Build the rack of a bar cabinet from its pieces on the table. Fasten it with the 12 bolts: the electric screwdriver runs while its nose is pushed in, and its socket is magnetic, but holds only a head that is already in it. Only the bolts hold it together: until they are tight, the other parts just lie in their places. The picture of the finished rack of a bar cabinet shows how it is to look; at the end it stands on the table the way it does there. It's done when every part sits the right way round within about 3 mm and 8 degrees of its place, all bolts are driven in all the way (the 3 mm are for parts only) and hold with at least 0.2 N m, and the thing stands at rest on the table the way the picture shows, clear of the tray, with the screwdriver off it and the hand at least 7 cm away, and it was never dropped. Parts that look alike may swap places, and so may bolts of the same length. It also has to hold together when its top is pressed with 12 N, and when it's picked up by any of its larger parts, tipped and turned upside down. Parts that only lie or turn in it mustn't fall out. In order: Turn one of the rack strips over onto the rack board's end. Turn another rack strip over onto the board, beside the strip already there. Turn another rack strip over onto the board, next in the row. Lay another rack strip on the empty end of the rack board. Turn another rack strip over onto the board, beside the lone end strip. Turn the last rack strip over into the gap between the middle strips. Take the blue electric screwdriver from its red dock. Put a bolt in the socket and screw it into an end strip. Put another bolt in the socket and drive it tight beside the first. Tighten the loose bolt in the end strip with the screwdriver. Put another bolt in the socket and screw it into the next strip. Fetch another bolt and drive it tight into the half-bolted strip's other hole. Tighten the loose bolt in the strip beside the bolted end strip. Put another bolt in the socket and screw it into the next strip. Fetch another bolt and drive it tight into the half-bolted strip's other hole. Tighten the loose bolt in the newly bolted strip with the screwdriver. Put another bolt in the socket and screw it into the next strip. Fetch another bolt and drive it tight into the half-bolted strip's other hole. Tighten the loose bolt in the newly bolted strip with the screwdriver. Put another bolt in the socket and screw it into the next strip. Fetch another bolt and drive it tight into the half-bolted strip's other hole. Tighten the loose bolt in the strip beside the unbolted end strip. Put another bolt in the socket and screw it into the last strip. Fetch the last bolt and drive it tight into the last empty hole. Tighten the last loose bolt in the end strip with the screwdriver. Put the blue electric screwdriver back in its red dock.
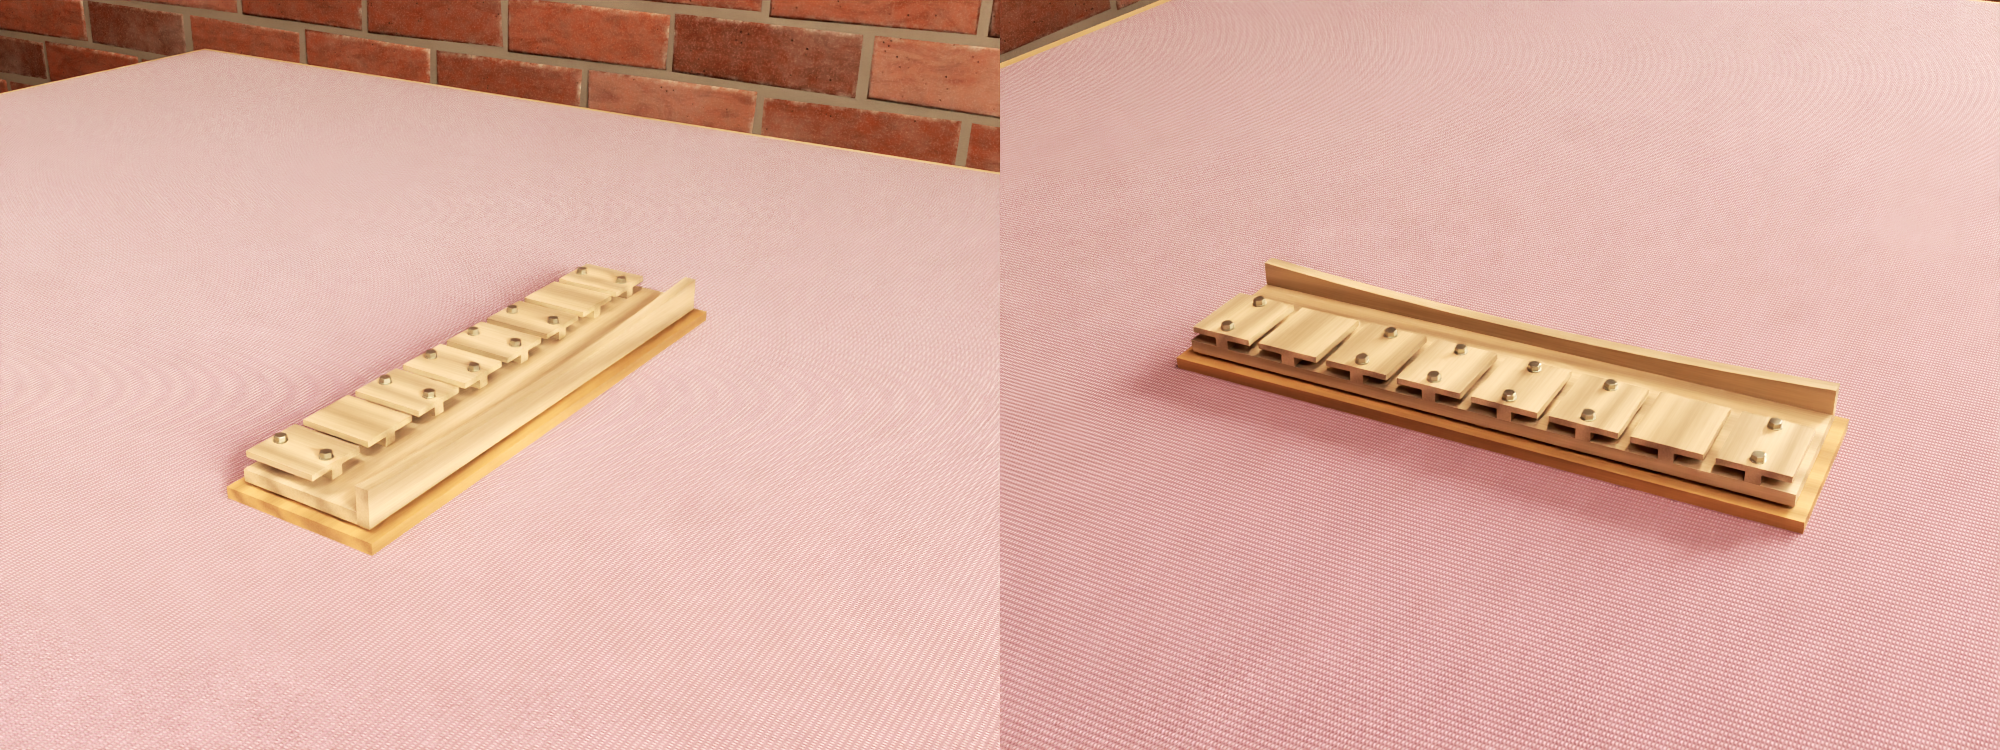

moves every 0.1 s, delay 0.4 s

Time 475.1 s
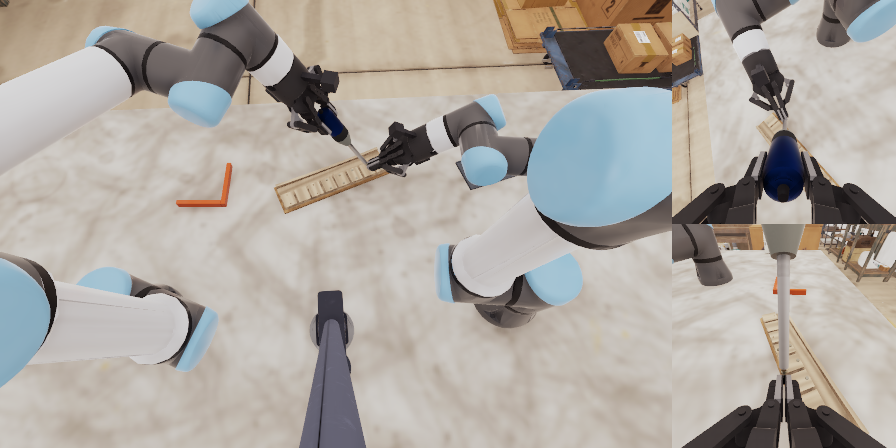C566 R522684373420560495494500600002 L495643371553585503472520406036

R500499500 L503504500
L503504500
L502503500
L502503500
hold
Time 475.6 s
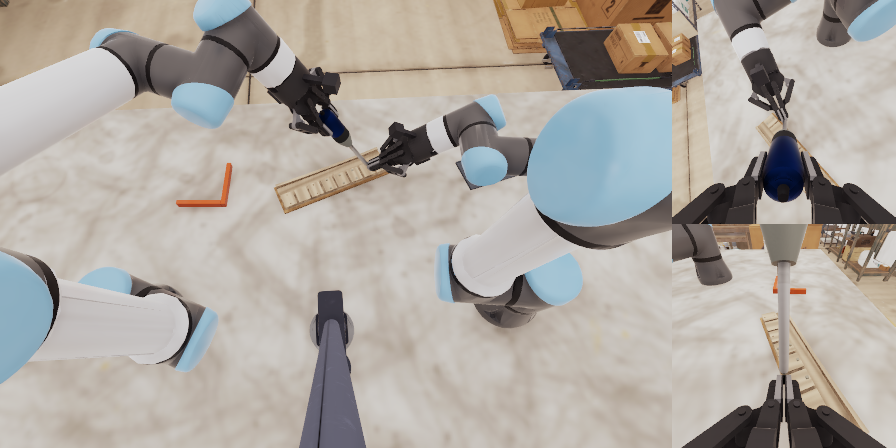C566 R522685373420560495494500600002 L496644371553585502472520406036

L501502500500500500500
L499499500
L498497499
L498498499
hold
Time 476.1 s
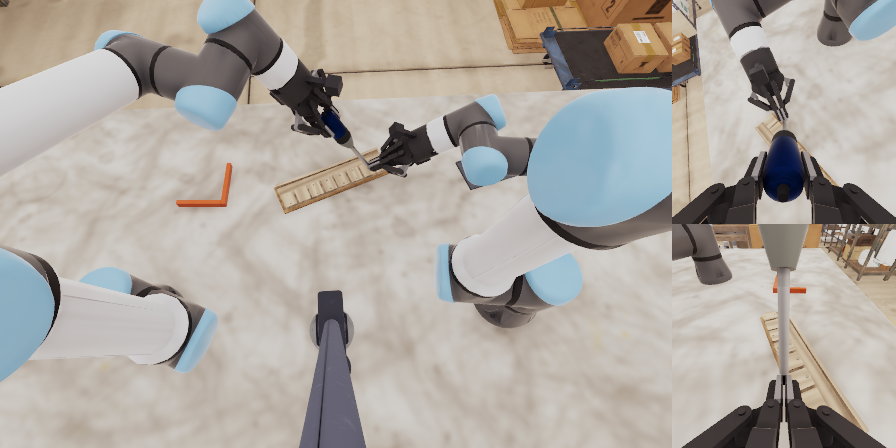C566 R523685373420560495494500600002 L497645371553585502472520406036

hold
hold
hold
hold
hold
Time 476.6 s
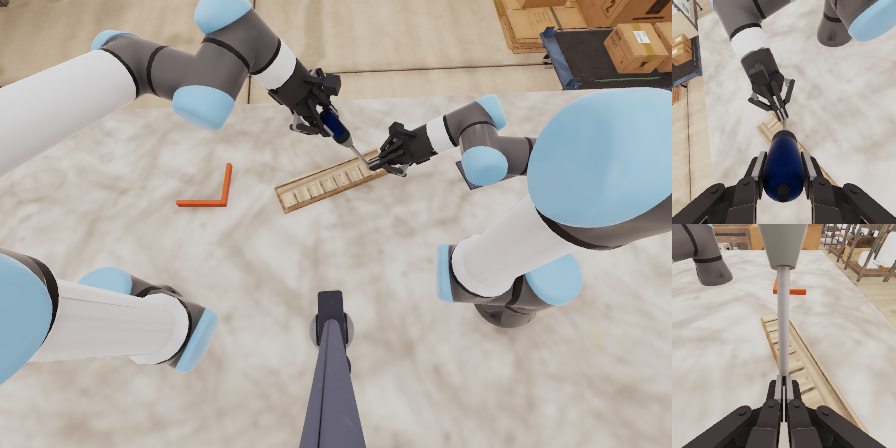C566 R522684373420560495494500600002 L496644371553585503472520406036

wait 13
R500500500500499500514
R500500500500499500504
R501500500500500500500
R504498501
R506496501
